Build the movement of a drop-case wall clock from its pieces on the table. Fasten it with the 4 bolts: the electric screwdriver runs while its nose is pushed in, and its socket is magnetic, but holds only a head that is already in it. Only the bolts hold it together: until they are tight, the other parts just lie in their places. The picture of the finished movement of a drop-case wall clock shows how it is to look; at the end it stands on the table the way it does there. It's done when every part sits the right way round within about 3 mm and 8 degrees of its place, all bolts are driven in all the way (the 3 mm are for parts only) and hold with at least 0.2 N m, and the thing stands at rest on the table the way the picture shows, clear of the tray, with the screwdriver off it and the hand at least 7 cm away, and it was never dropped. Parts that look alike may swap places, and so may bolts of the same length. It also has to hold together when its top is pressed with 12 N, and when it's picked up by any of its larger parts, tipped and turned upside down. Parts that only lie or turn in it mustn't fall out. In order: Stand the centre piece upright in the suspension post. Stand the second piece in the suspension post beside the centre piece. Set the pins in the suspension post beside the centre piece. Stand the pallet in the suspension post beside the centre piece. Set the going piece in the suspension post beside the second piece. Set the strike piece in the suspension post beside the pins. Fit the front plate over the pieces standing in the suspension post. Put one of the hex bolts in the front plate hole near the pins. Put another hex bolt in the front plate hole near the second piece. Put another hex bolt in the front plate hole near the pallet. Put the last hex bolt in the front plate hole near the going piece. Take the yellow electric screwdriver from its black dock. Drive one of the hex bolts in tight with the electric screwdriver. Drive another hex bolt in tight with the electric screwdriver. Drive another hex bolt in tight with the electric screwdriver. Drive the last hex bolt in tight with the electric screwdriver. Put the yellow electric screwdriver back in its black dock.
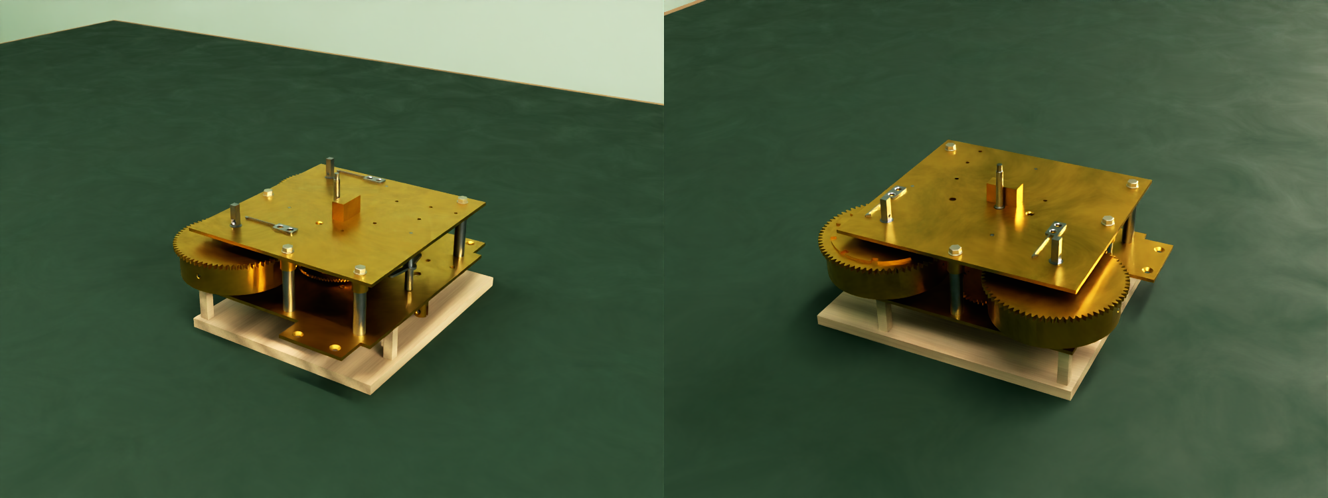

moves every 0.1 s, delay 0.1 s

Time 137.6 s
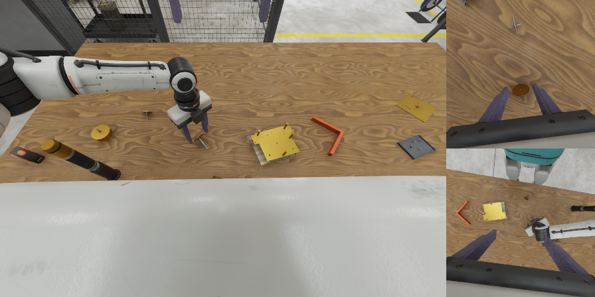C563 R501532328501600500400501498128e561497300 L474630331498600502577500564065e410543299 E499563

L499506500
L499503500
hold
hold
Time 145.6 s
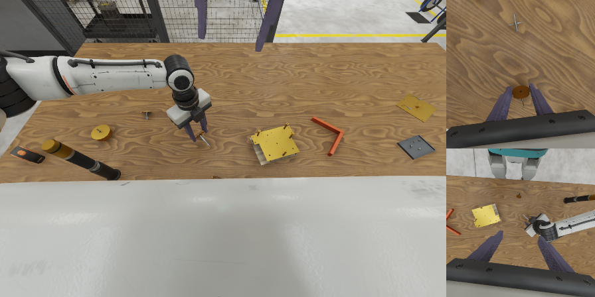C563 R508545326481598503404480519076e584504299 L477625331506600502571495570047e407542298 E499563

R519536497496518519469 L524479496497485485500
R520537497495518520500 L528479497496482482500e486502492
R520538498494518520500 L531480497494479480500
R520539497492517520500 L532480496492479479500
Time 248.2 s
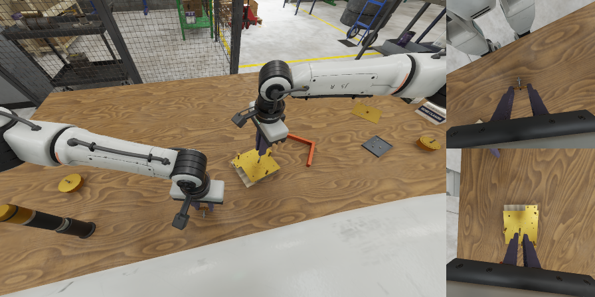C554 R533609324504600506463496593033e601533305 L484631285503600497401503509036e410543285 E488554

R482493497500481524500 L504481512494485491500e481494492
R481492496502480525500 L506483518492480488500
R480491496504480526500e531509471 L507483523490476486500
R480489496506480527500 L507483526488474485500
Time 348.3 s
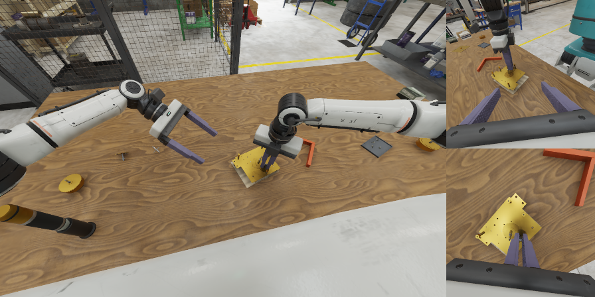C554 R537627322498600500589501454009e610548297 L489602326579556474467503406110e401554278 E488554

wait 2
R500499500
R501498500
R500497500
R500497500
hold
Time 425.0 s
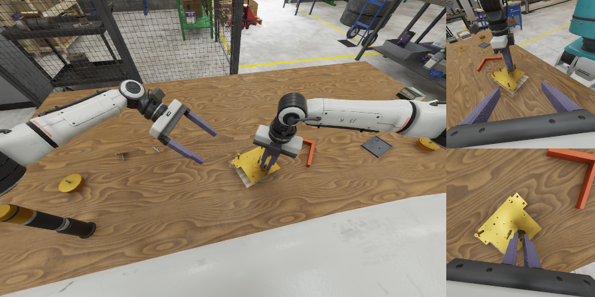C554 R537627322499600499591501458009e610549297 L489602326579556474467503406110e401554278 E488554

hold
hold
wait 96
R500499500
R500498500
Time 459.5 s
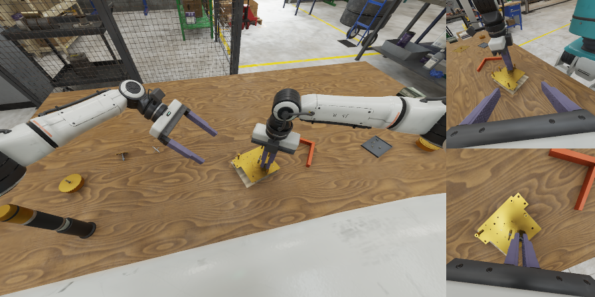C554 R537627323502600494592496460009e607549299 L489602326579556474467503406110e401554278 E488554

hold
hold
hold
hold
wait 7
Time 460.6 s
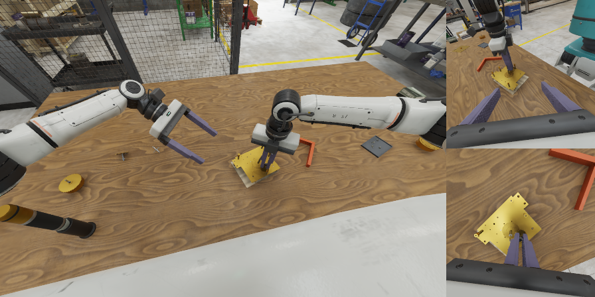C554 R537627322502600494592496460009e607549299 L489602326579556474467503406110e401554278 E488554

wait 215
R500500500
R500499500
R500497500
R500496500
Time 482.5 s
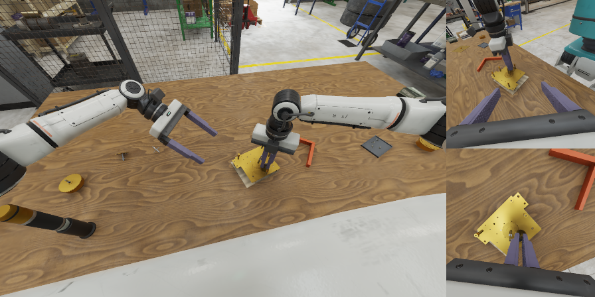C554 R537627322502600494592496460009e607549299 L489602326579556474467502406110e401554278 E488554

hold
hold
hold
hold
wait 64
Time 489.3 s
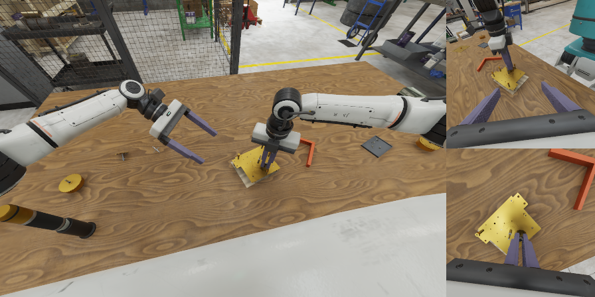C554 R537626322502600494592496460009e607549299 L489602326579556474467503406110e401554278 E488554

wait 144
R500499500
R501497500
R501495500
R500491500500499500500
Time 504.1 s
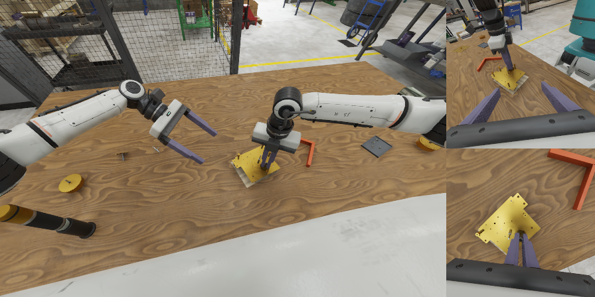C554 R537625322502600494592496460009e608548299 L489602326579556474467503406110e401554278 E488554

R500486500500497500500
R500483500500493500500
R500481501500488500500
R500482500500482501500
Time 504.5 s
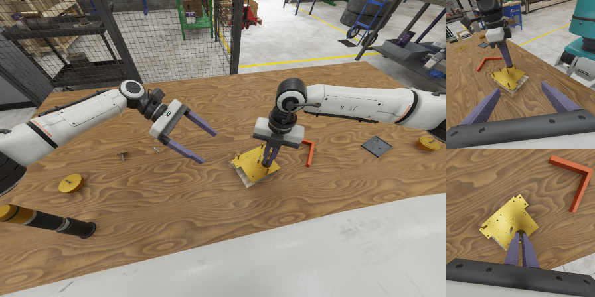C554 R537618322502600494595496470009e608545299 L489602326579556474467502406110e401554278 E488554

R499484500500477502500
R500486500499472502500e502491500
R501487501500468502500
R501489500500466502500
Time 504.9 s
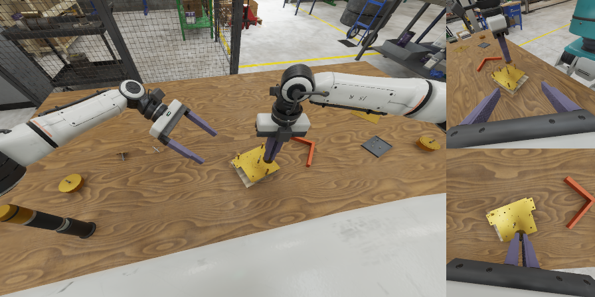C554 R537611321501600495599499511009e609542299 L489602326579556474467502406110e401554278 E488554

R502490500500466502500
R501492500500466502500
R500494501500466502500
R500496501500466502500
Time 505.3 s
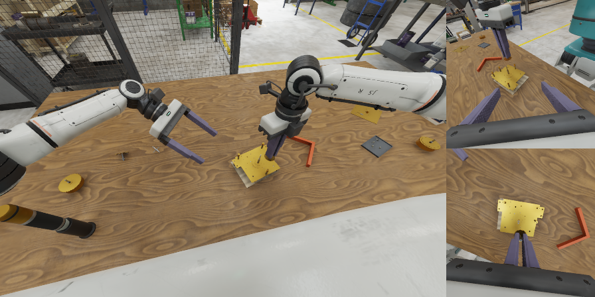C554 R538607320501600496581502559009e610541298 L489602326579556474467503406110e401554278 E488554

R501498501500466502500
R501499500501466502500e503496498
R500500500501466502500
R500500501501466502500
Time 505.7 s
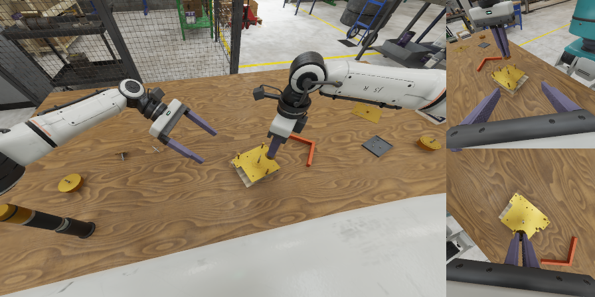C554 R540606320500600497540503591009e611539297 L489601326579556474467502406110e401554278 E488554

R500500501501466502500
R501500500501466501500
R501500500501466501500
R500500501501466501500
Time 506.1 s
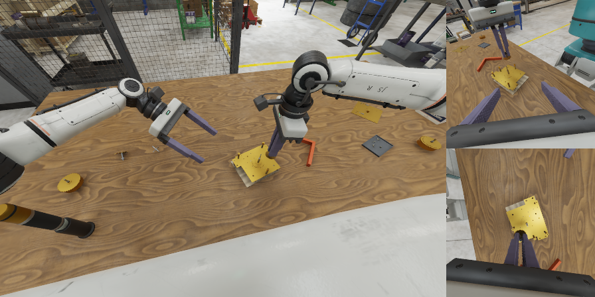C554 R542606320499600498490502599009e612539297 L489601326579556474467503406110e401554278 E488554

R500500501501466501500
R500501501502466501500e502497498
R501501500502466502500
R501502500502466501500
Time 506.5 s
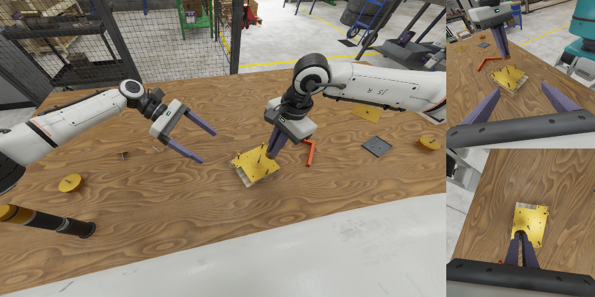C554 R543608321497600499442499581009e613540296 L489602326579556474467503406110e401555278 E488554

R501503500502466501500
R500504501502465501500
R501506501502466501500
R501508501502466500500
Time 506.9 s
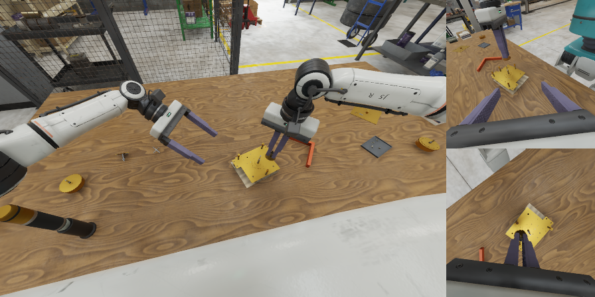C554 R544610323496600501409496541009e614541295 L489602326579556474467502406110e401555278 E488554

R500510501502466500500
R500511501502467500500
R500511501503468500500e501500499
R501512500502471501500
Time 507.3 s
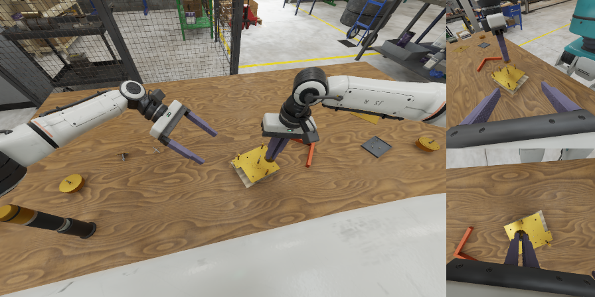C554 R544615324495600502400495492009e614542294 L489602326579556474467503406110e401555278 E488554

R500513500502476501500
R501515500501483500500
R501515500501489500500
R501514500501494500500
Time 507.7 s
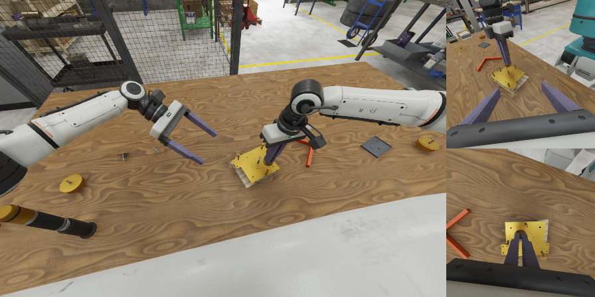C554 R544621325494600502407495464009e614544294 L489603326579556474467502406110e401555278 E488554

R500513499
R499510500
R499506501
R500503501
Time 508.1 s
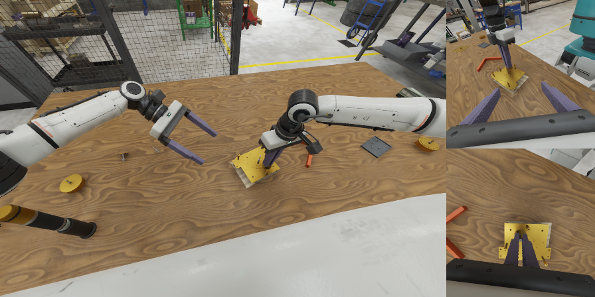C554 R544625325494600502407495463009e614546294 L489603326579556474467502406110e401555278 E488554

hold
hold
hold
hold
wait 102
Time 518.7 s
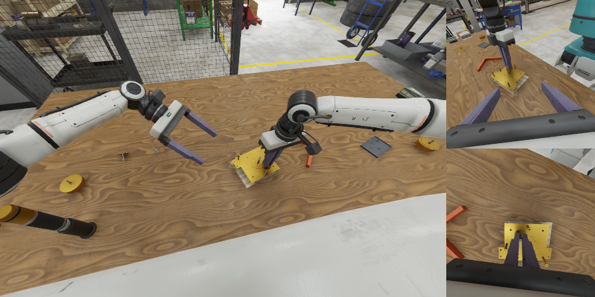C554 R544626325494600502407495463009e614546294 L489603326579556474467502406110e401555278 E488554

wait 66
R499500499
R498501499
R497502498500499500500
R497502497
R497502497
